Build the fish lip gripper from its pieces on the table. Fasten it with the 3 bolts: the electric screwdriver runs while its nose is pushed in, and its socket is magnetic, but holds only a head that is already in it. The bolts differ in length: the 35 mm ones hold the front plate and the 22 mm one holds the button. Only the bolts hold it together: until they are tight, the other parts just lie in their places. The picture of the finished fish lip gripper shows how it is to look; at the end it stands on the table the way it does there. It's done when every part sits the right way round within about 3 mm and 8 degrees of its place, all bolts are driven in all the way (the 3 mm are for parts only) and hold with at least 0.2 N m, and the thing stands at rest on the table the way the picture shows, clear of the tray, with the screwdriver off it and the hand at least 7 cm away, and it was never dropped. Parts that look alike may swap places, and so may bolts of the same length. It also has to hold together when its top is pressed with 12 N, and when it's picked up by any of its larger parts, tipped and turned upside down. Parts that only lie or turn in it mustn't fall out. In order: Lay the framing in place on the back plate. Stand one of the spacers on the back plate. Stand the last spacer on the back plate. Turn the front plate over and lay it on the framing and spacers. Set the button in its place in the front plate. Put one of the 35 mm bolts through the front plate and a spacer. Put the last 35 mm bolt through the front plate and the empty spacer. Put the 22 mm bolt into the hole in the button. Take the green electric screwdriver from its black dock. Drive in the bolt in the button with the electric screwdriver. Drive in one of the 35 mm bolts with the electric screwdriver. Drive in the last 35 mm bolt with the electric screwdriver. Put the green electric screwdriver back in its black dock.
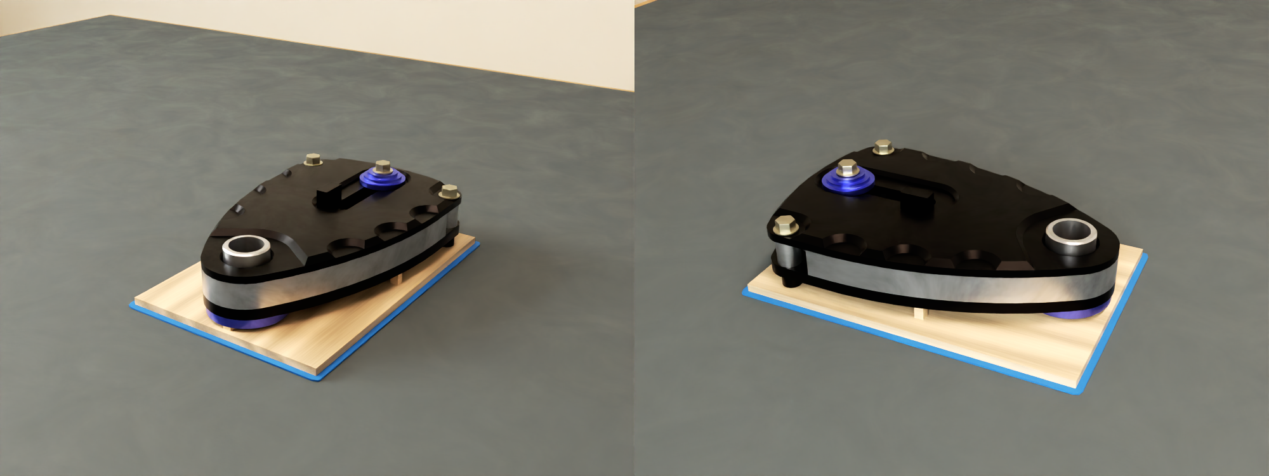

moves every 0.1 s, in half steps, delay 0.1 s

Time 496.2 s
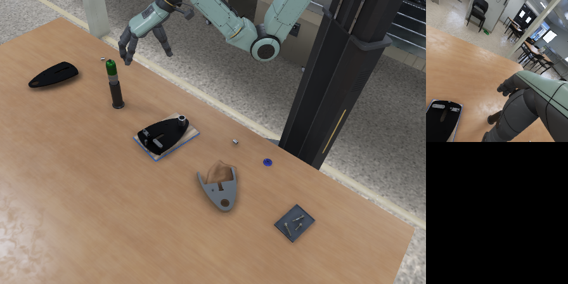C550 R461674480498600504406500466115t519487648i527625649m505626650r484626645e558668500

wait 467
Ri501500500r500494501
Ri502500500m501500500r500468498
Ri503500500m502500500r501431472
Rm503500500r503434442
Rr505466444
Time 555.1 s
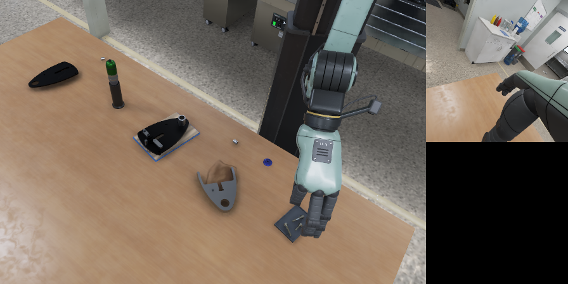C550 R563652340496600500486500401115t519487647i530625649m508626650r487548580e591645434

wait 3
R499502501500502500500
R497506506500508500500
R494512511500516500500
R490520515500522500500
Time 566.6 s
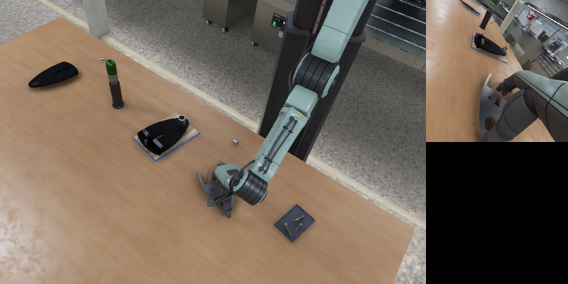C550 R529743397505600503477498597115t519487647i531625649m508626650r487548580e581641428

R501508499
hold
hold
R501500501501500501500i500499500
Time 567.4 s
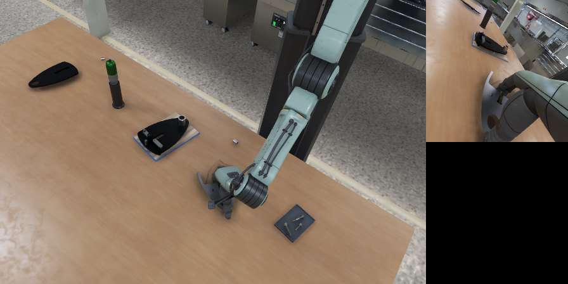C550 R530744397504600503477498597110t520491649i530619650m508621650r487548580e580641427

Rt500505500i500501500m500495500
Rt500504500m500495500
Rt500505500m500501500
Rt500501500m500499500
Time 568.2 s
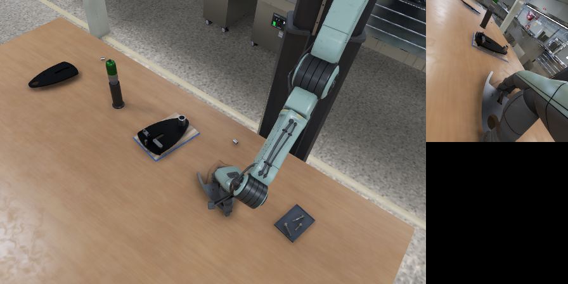C550 R530745397504600503477498597099t520499649i531617650m508617650r487549577e580641427

Rt501535499i499483502m499481499r500500497
Rr500500497
Rr500501497
Rr500501497
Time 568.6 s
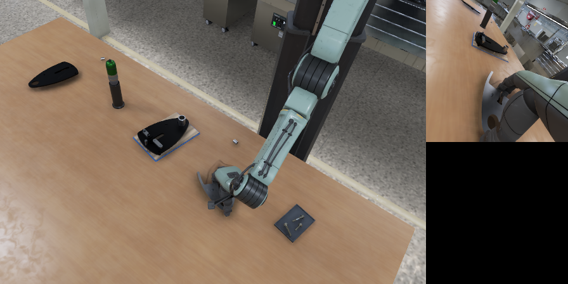C550 R530745397504600503477498597099t520499649i530617650m508617649r487549573e580641427

Rr500501497
Rr500501497
hold
Rr500501498
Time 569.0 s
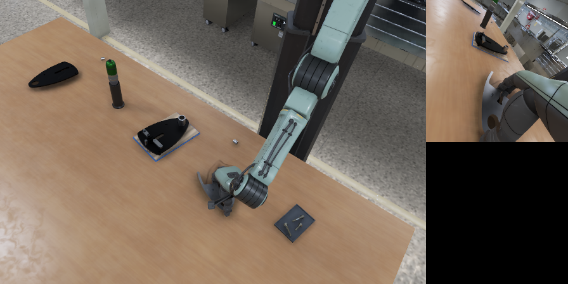C550 R530744397504600503477498597099t520499649i530617650m508617649r487550569e580641427

Rr499501499
hold
hold
hold
hold
hold
hold
hold
hold
hold
hold
hold
hold
hold
hold
hold
hold
hold
Rm500481500
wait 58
R500498500
R500494500
R500486500m500480499
R500472500
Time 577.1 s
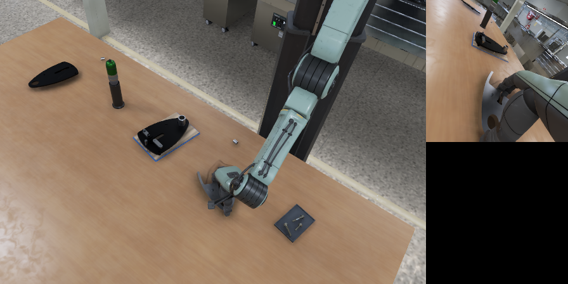C550 R530744397504600503477498597099t520499649i530617650m508617650r486551567e580641428

R500458500
R500452503496500499500
R501452507493498496500
R500458511487496493500
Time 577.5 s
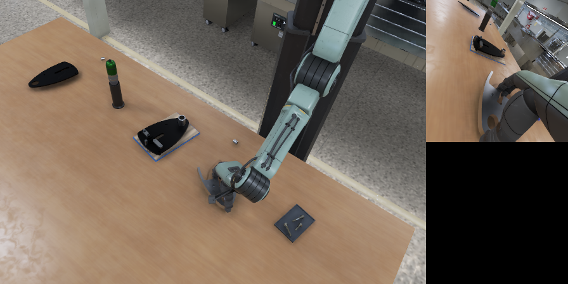C550 R530735397505600501477501597099t520499649i531617650m509617650r486551567e585645436

R501464516480494489500
R503472520472494486500
R504476524468492484500
R504478524468492484500
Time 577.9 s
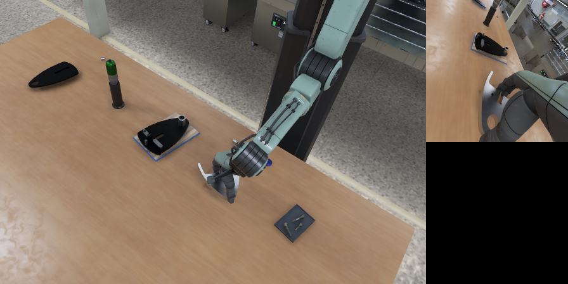C550 R531728400515597483474520594099t520499649i531617650m509617650r486551568e591649449

R503478523469492483500
R503480523469492483500
R503484523468492484500
R503486523468492484500
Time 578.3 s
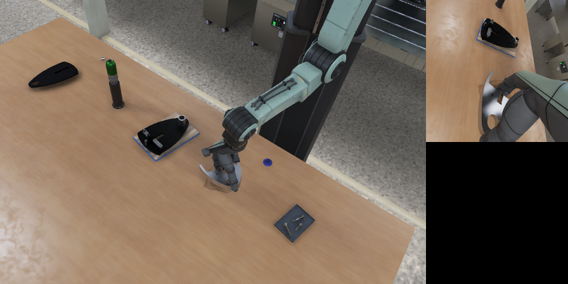C550 R532724403530587461472547584099t520499649i531617650m509617650r486551568e596650458

R503486523470492484500
R503488523470492484500
R501490521470492484500t501534499
R503492520470492484500
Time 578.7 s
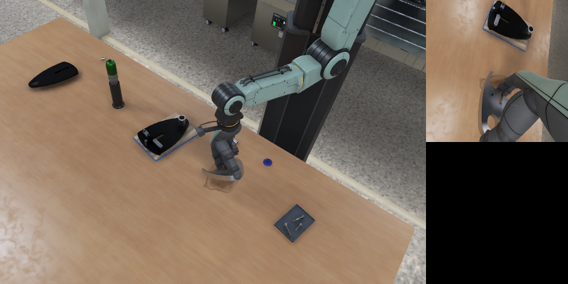C550 R534721407543571444475569568099t520500649i531617650m509617650r486551568e598650462

R503492520470492484500
R503492520470492484500
R504494521469492483500
R504494521468492484500
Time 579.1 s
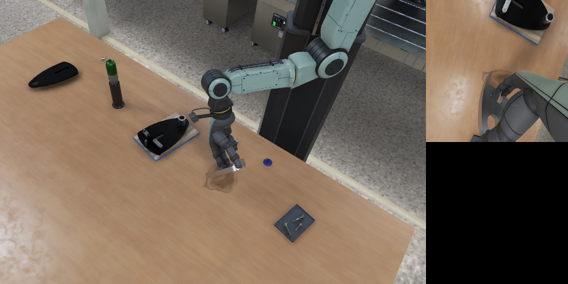C550 R535718410554550432481586548099t520500649i531617650m509617650r486551568e596650462

R503496520468492484500
R503498520469492483500
R504500518469492483500
R503502517470492484500
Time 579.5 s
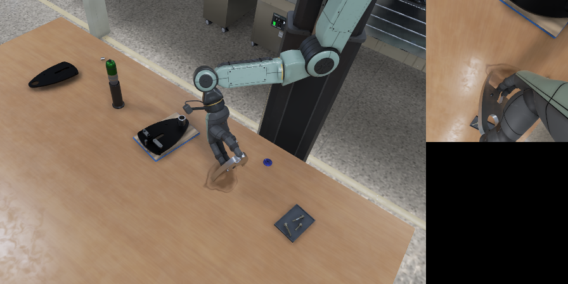C550 R536716414563523426491597523099t520500649i531617650m509617650r486551568e589649463

R504506516473492484500
R504512513479494487500
R504516510485496493500
R503514506
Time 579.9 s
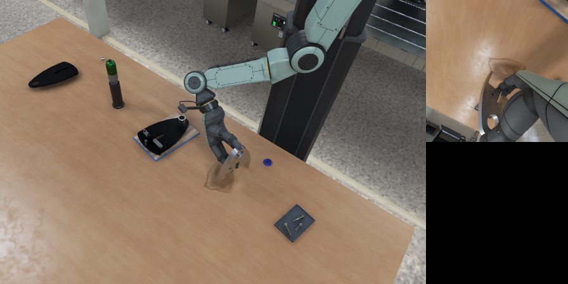C550 R538717416568501427501600503099t520500649i531617650m509617650r486551568e578647464

R501510501
hold
R500500500500500500500
R500500500
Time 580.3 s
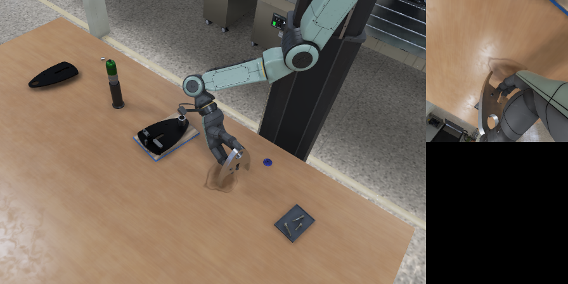C550 R538719417569500427502600501099t520500649i531617650m509617650r486551568e577647464

hold
hold
hold
hold
hold
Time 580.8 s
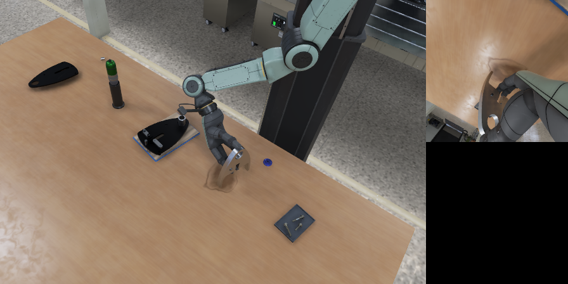C550 R538719417569500427502600501099t520500649i531617650m509617650r486551568e577647464

R500498500
Rm499480499
R500498500499500499500
hold
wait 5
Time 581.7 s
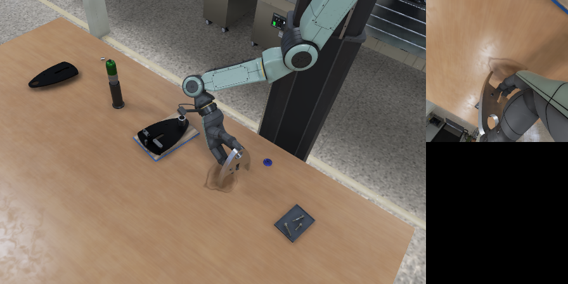C550 R538719417569499427502600501099t520500649i530617650m508617650r486551568e577647464

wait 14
R500500500
R500502500
R501504501500498500500
R500508503
R499510501501498501500
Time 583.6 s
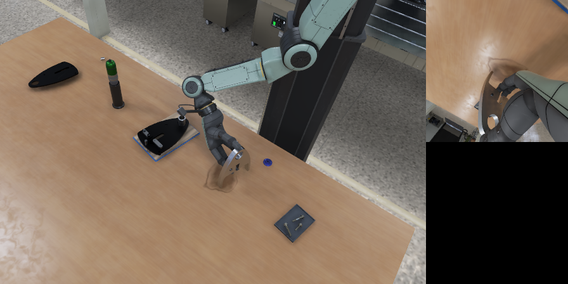C550 R538720417569499428502600501099t520500649i530617650m508617650r486551568e575647464

R499510501
R501508501
R500506503
R499504501
